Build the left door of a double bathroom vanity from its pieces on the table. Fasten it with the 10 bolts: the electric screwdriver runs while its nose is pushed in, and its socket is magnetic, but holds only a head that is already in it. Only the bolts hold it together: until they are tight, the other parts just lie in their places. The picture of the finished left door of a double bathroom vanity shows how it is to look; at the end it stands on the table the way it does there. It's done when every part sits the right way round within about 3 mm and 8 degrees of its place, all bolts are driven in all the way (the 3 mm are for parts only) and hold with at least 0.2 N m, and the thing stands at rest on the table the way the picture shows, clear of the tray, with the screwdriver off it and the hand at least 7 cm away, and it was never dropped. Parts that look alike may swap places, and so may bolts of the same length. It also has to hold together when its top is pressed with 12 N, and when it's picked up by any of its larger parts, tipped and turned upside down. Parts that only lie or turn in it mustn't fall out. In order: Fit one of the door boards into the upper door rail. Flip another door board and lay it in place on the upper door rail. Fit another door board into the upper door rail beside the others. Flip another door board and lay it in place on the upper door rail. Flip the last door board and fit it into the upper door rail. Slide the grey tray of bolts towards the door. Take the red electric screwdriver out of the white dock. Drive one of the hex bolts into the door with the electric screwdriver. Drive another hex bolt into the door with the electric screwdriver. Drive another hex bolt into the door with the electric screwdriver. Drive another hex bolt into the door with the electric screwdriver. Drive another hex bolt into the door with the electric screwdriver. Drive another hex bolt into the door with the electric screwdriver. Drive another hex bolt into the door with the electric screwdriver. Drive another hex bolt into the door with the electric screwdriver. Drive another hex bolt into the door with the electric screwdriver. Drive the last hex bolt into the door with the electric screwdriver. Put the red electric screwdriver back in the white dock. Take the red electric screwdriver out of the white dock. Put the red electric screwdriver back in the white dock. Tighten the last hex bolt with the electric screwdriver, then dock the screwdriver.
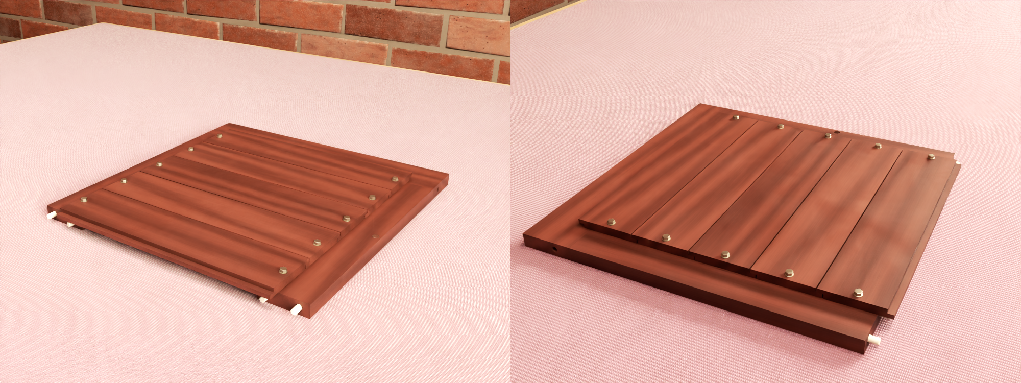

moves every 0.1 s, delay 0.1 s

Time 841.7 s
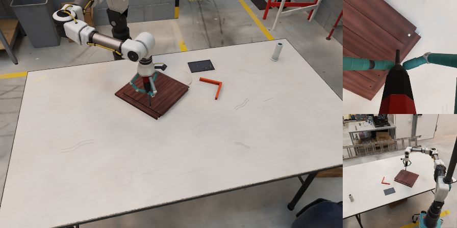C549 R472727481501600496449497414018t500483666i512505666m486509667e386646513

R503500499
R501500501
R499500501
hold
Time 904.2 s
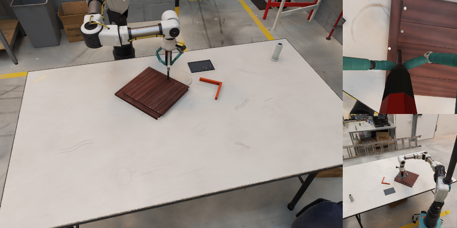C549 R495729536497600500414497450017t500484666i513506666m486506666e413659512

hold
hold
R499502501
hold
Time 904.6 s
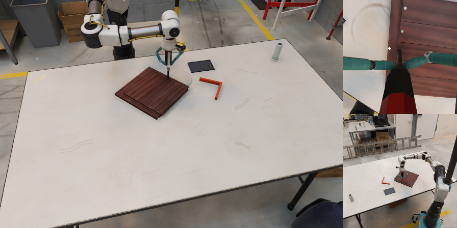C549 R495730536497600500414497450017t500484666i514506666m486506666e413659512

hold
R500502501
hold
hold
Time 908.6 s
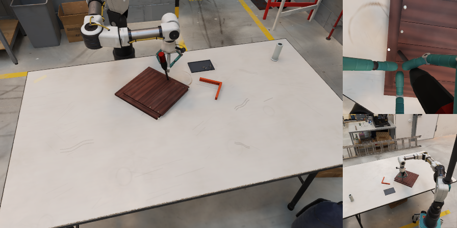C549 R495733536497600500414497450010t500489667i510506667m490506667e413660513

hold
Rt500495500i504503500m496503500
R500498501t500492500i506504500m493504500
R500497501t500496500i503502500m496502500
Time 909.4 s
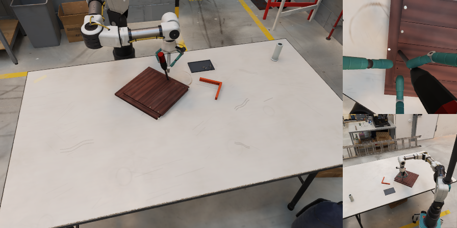C549 R495732536497600500414497450029t500479667i518510667m482511668e412660513

R500495502t500494500i506503500m494503500
R500495502t500497500i503502500m497502500
R500495502t500492511i507504511m493504511
R499496501t500497503i503502503m497502503
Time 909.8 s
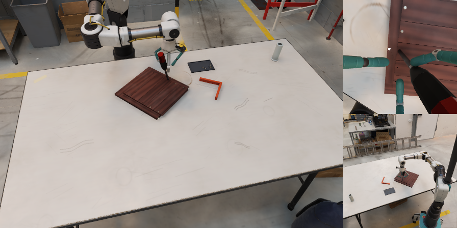C549 R495731536497600500414497450043t500472668i524514668m476514668e413660512

R499496501t500493514i506503514m494503514
R499496501t500494523i504502522m497502522
Rt500486523i512507523m488507523
Rt500486512i514508513m486508513
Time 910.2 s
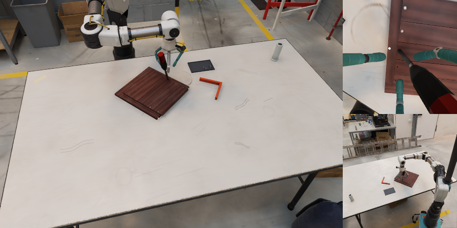C549 R495730536497600500414497450063t500462688i533519687m467519687e412659512

Rt500485503i513507504m487508504
hold
Rt500496500m497502500
hold
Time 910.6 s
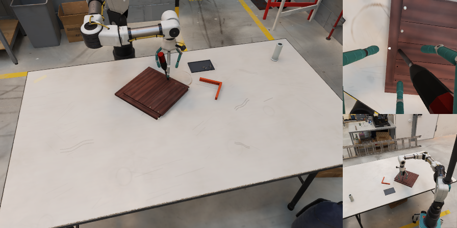C549 R495730536497600500414497450099t500444700i548528700m452528700e413659512

hold
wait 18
R498498499502500498500
R496497496505500495500
R493496493507500492500
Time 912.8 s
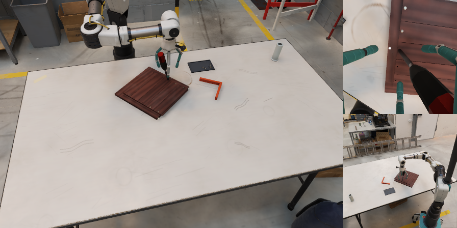C549 R495730536497600501414498450099t500444699i549528700m451528700e412659512

R492495492509500491500
R492496491509500491500
R492496491510500491500
R492496492509500491500
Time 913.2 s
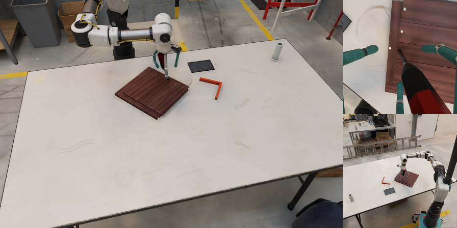C549 R493729534507599510414511450099t500444699i549528700m451528700e403658512

R492496492509501491500
R494496495507501493500
hold
R499498500
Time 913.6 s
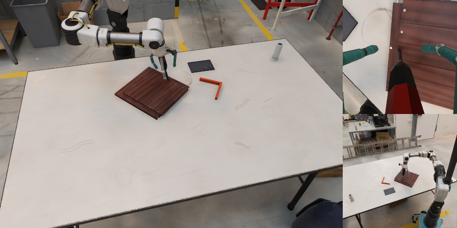C549 R492728532516597519415523452099t500444699i549528700m451528700e393655512

hold
hold
hold
hold
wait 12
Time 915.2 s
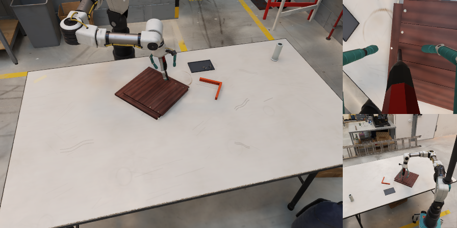C549 R492728531517597520416525453099t500444699i549528700m451528700e391655513

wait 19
R500500501
R500503502501499500500
R501506502t500504500i496498500m504498500
Rt500510500i491495500m509495500
Rt500512500i489494500m510494500
Rt500512492i489494493m510494493
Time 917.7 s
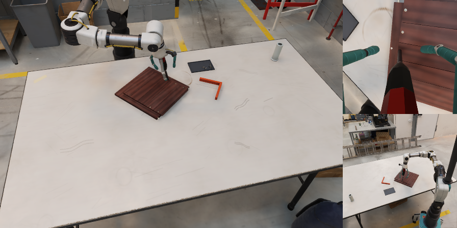C549 R492729532516596521416525452090t500449700i545526699m455526700e392655513

Rt500512479i489494480m510494480
Rt500512470i490494470m510494471
Rt500511478i492495477m509495477
Rt500511490i492495489m509495488
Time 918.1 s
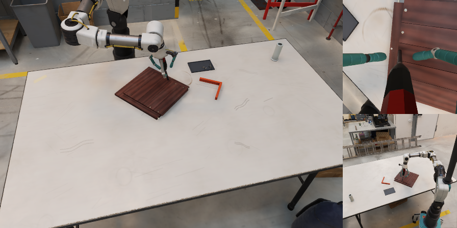C549 R492729532517596521416525452052t500467677i528516679m472517679e392656513

Rt500510498i492495498m509495497
Rt500512500i490494500m509494500
Rt500511500i490494500m510494500
Rt500501499i498499498m502499498
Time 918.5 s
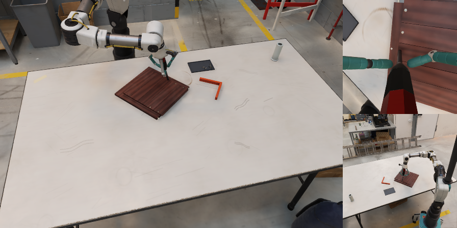C549 R492729532517596521416525452026t500481667i517509668m483510668e392656513

Rt500500497i499500497m503498497
hold
Rt500501499m502498498
hold
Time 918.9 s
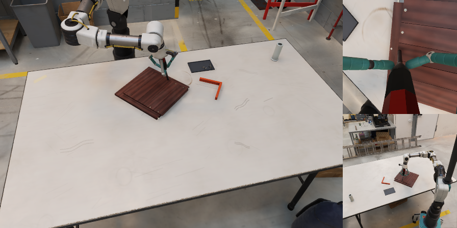C549 R492730532517596521416525452023t500483666i516509667m484509667e392656513

hold
hold
hold
hold
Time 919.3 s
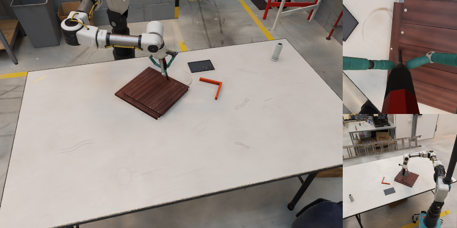C549 R492730532517596521416525452023t500483666i516509667m484509667e392656513

R500498502499500501500
R501497505497500503500
R502497507495500504500
R503497509493500505500
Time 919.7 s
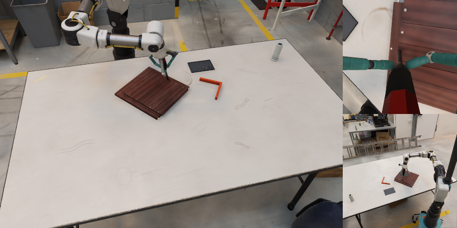C549 R492730532516597520416524452023t500483666i516509667m484509667e393656513

R503497509492500506500
R503498509491500506500i499499500
R504497509491500506500
R504497509492500506500
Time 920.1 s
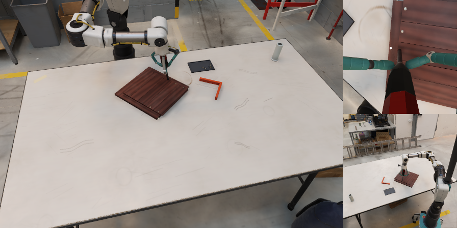C549 R493729534510599513414515450023t500483666i516509666m484509667e398657512

R503497509492500506500t500502500i497499499m503498499
R503497509492500505500
R503497508492500505500
R502498506t500502499
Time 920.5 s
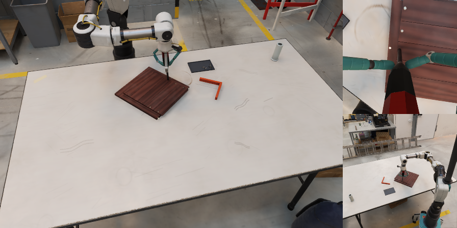C549 R494729535503600503414504449022t500483667i515508667m484509667e407659512

R501500504
R500501502m504498498
R499502501
hold
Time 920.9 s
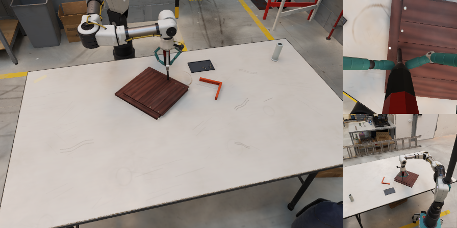C549 R494729536500600500414500449022t500483667i515508667m484509667e409659512

R499501501
hold
Rm503498499
hold
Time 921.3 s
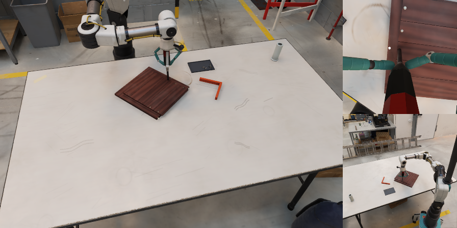C549 R494730536500600500414500449021t500483666i515508667m485509667e409659512

hold
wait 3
Rt500503499i496497499m505497498
Rt500508496i491494496m510494495
Rt500513492i485491492m515491491
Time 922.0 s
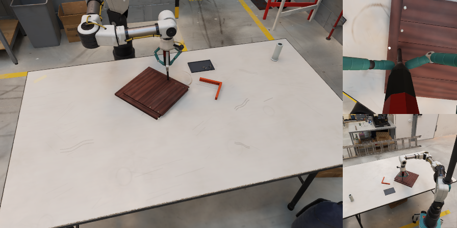C549 R494730536500600500414500449021t500484666i515508667m485509667e409659512

Rm515491491
hold
hold
Ri486493492
hold
hold
hold
hold
hold
hold
hold
hold
Rt500511494
Rm515492491
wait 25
Ri485493492
hold
hold
hold
hold
hold
hold
hold
hold
hold
hold
hold
hold
hold
hold
hold
hold
hold
hold
hold
Rm515491490
hold
hold
hold
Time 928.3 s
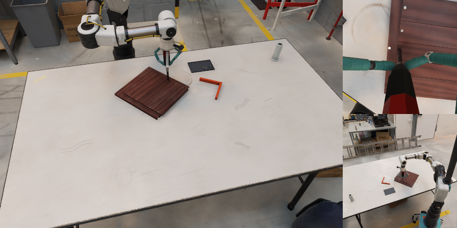C549 R494730536500600500414500449018t500485665i514507666m486508666e409659512

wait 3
R499500501
R499505501
R499509501
R500509501m515492491
R500507501
Rt500510495i482496492m511488492
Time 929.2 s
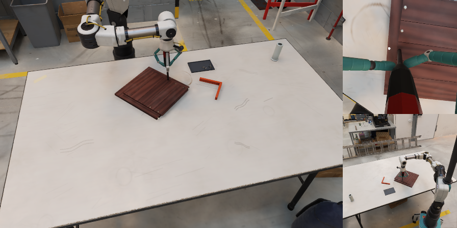C549 R494731536501600499414500449019t500486665i517500666m493514665e409660512

Ri480503492m505482493
Ri480506492m502479493
Rt500510494i480506492m503479492
hold
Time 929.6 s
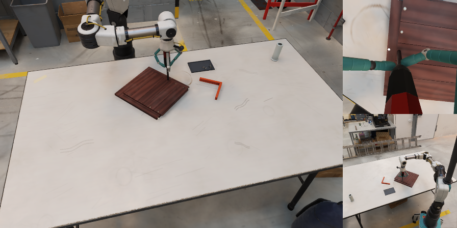C549 R495731536501600499414500449018t500486665i515501666m492514665e409660512

Ri482505492m506480491
Ri482504492m507480491
Rm508479491
Ri482504492
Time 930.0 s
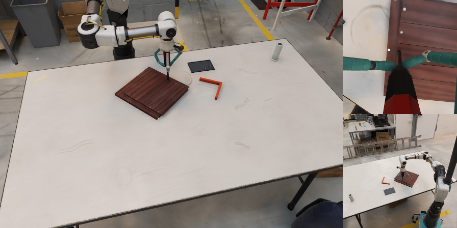C549 R495731536501600499414500449017t500485665i514503666m488512666e409660512

Rm508479490
hold
Ri483503492
hold
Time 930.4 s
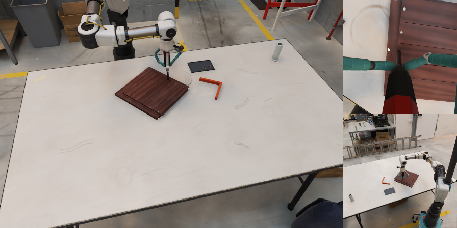C549 R495731536501600499414500449017t500485666i511507666m486509666e409660512

Ri485500493
hold
hold
hold
Ri486499493
hold
hold
hold
hold
Ri487499493
hold
hold
Ri487498493
hold
Rt500512493
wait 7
Ri488498493
hold
hold
hold
hold
hold
R498503503
R498499503
R500496502501500502500m511482490
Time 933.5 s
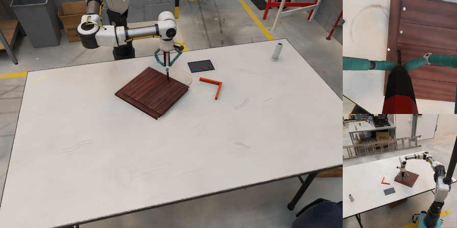C549 R495731536501600499414500450017t500485666i511507666m485509666e409660512

R502493502502500505500
R507495501503500510500
R512497500504500516500i489498494
R516498500505500519500m512484490
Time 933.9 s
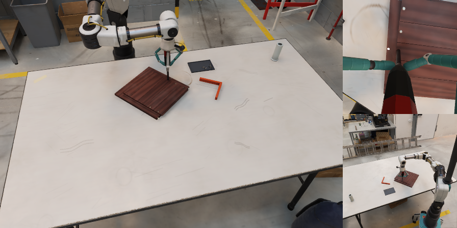C549 R495730535495600500414496449018t500484666i510507666m484507666e416661513

R517499500505500521500t500512493i490497494
R517500500505500522500t500513493e558502516
R516500500505500522500m513484490e558496518
R514498500505500519500t500512493m513484489
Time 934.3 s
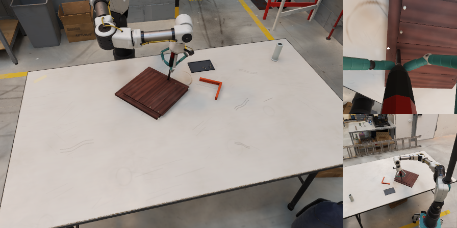C549 R499730534473596506416480449018t500484666i510507666m484507666e434662517

R510493501504500515500e539491514
R508487503503498508500m514485489
R508482506502496502500i491496494m514486489e515486505
R516484514502490495500t500513492e511483504
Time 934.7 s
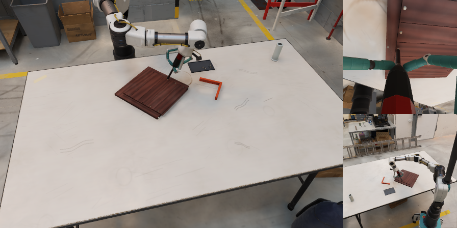C549 R502729534459591510420470448018t500484666i509507666m483506667e443660520

R525487524504483490500i492496495m514487490e512482504
R536489534505476485500m515487489
R541490540505472483500
R544490542504470482500i493496494
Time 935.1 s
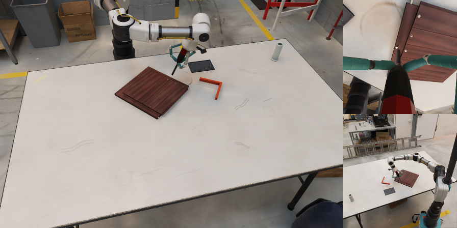C549 R511725541467594507430480432018t500484666i509507666m483506667e448654522

R544490543503469482500
R545491542502468482500i493495495
R545493543501468483500m516487489
R544497541500469485500
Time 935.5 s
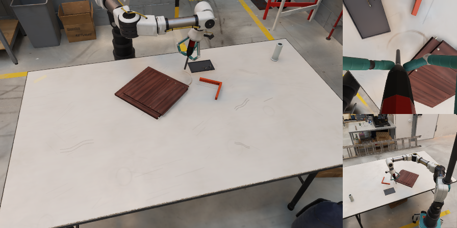C549 R525723552482598502451493413018t500484666i510507666m483506667e453653525

R543501539499471488500i493495495
R540505534499474491500m516488489
R536508529499478495500
R526508520499484497500i494495495
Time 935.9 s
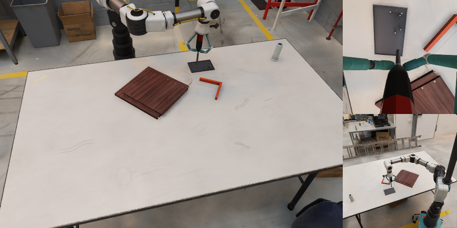C549 R540724563496600497481497402018t500484666i510507666m483506667e462653530

R515504512
hold
Rm516487488
hold
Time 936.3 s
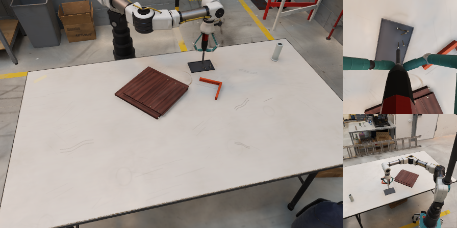C549 R548727568499600496495496400018t500484666i510506666m483507667e467654535

Rm516488488
hold
hold
Ri494495495m517488488
Rt500514491
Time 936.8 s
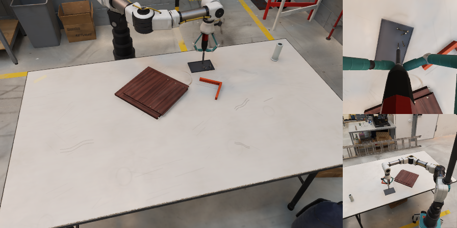C549 R548727568499600496495496400018t500484666i510506666m484507667e467654535

hold
Ri494494496
Rt500513492
hold
